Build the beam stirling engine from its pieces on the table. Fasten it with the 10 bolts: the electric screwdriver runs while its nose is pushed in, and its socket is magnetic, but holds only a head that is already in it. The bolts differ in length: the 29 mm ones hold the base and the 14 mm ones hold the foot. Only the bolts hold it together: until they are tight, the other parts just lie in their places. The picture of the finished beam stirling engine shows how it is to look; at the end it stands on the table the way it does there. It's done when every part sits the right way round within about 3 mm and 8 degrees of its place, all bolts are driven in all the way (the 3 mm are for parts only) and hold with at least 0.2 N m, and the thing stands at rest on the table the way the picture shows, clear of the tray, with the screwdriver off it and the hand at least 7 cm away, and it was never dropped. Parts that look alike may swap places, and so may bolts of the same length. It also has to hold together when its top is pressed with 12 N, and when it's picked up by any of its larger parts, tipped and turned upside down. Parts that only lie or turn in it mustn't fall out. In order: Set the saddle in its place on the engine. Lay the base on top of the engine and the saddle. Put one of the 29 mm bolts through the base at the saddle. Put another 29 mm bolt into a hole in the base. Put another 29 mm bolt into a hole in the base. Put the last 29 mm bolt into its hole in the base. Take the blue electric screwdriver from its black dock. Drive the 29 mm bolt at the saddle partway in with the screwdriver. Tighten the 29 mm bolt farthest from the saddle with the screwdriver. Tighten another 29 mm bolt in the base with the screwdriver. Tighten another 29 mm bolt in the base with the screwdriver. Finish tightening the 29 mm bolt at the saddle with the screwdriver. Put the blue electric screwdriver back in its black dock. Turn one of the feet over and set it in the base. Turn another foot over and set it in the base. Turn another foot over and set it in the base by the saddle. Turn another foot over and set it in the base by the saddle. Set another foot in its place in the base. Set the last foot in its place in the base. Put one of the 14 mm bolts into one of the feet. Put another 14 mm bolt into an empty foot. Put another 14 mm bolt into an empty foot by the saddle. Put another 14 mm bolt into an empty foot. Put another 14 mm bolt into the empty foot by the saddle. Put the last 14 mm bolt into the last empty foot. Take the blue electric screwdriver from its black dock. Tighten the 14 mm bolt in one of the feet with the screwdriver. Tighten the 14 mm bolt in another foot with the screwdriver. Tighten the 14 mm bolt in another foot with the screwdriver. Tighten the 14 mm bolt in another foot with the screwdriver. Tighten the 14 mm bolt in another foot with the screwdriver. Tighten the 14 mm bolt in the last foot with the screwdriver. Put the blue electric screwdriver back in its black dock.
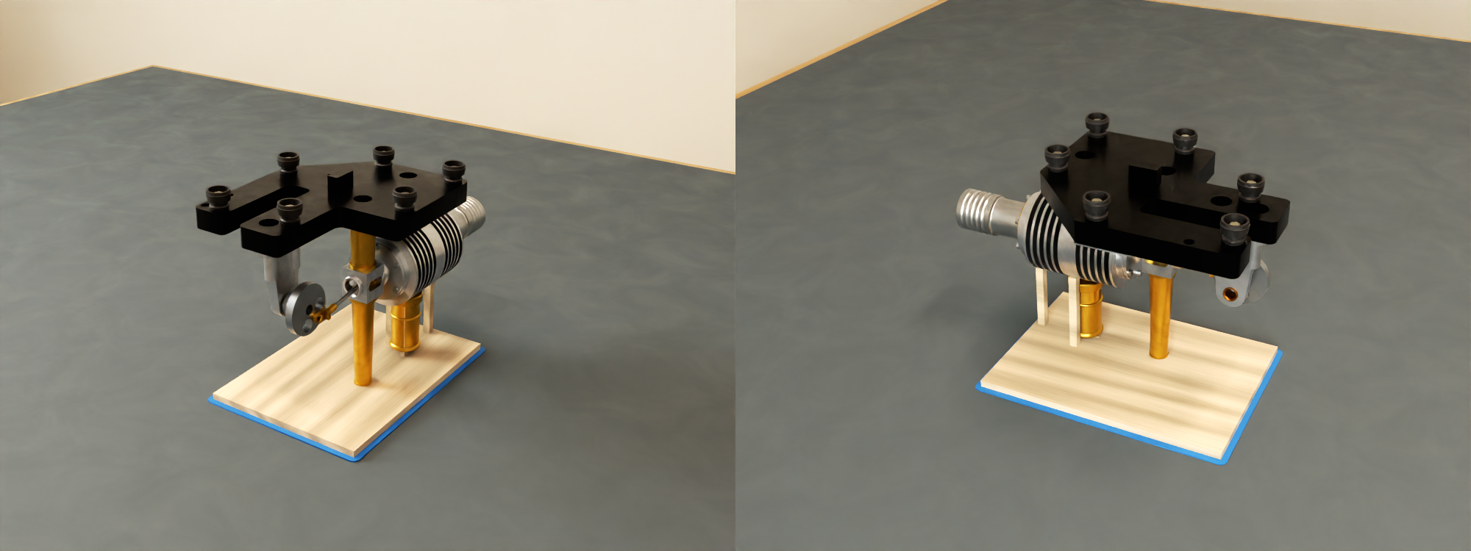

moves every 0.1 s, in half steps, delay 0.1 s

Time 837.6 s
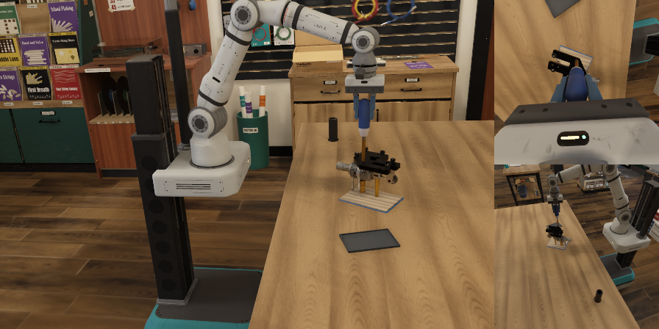C522 R580618609500600499404500528034e498538648

R522474486500492500500
R542478473500484500500
R557486463500478500500
R559496462500476500500
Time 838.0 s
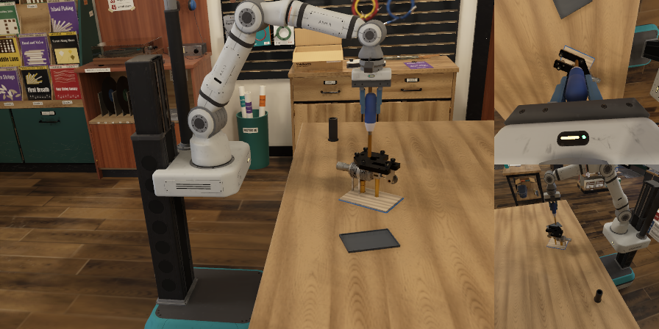C522 R586613606500600499402500521034e502540646

R552500466499478498500
R537502476499484498500
R519502485499492498500
R510504493
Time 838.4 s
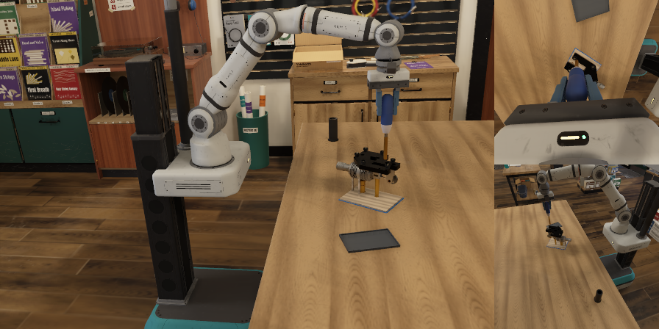C522 R596614599500600499400500507034e511547641

R504502498500498500500
hold
hold
hold
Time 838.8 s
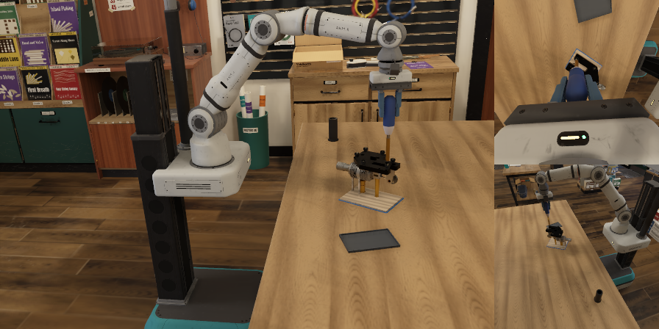C522 R597615599500600498400500506034e513549640

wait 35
R499500498
R499504498
R500506496
R501506497
hold
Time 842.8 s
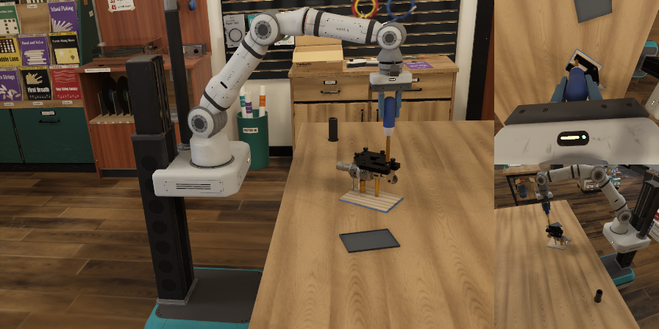C522 R597616598500600498400500506034e513549640

hold
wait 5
R499498498
R499500498
R498502501
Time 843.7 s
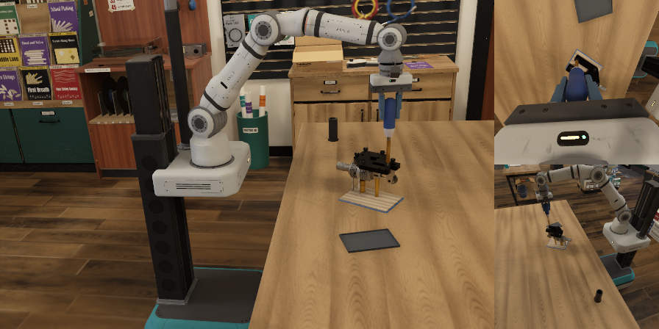C522 R597616598500600498400500506034e513549639

R498502501
hold
R500500500
R500502500
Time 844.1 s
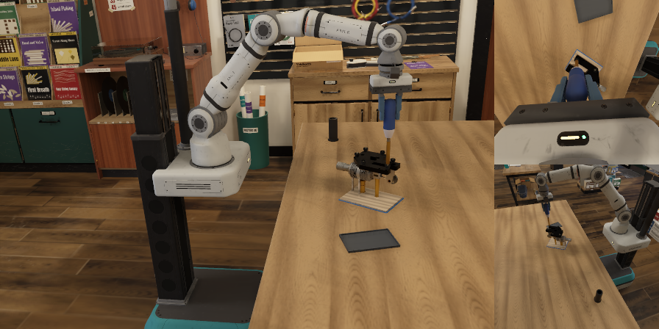C522 R597617598500600498400500506034e513549639

hold
R498502501
hold
hold
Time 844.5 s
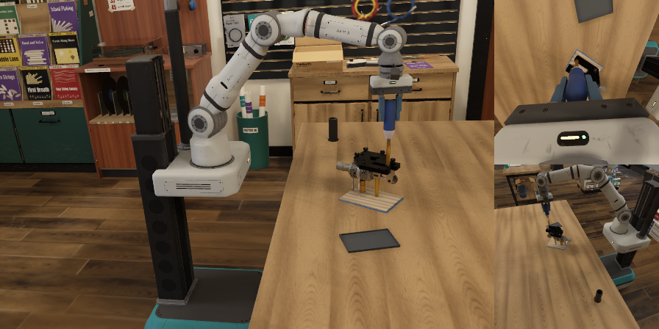C522 R597618598500600498400500506034e513549639

hold
hold
hold
hold
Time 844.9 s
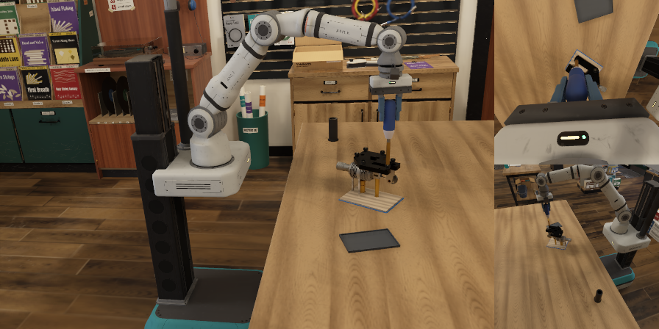C522 R597618598500600498400500506034e513549639

hold
R499500498
hold
R498498496
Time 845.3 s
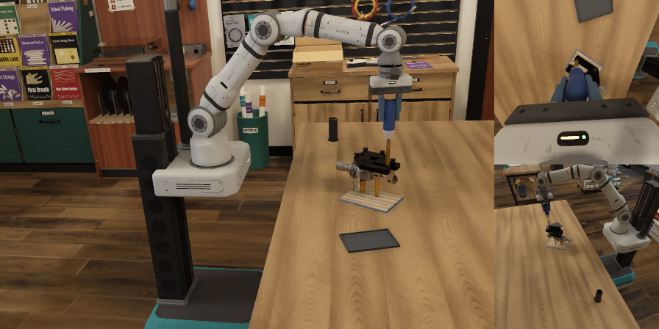C522 R597618598500600498400500506034e513549639

hold
hold
R499498498
hold
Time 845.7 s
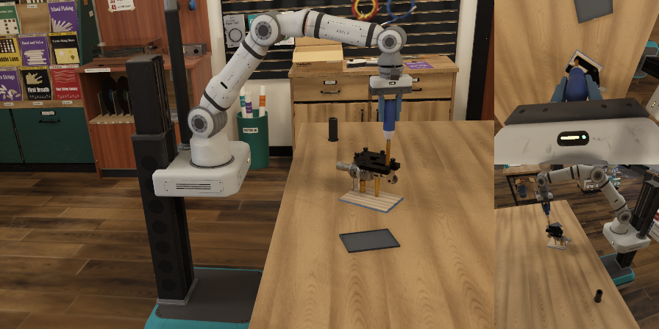C522 R597618598500600499400500506034e513549639

hold
hold
hold
hold
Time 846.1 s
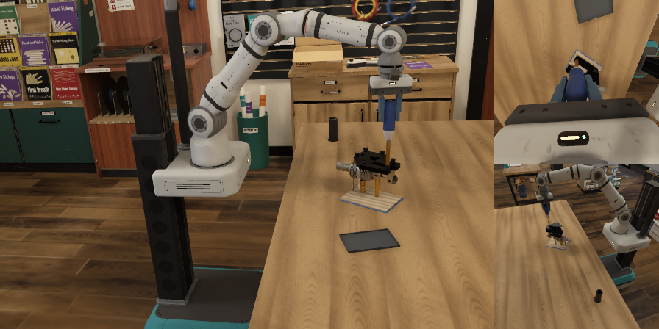C522 R596618597500600499400500506034e513549639

hold
hold
hold
hold
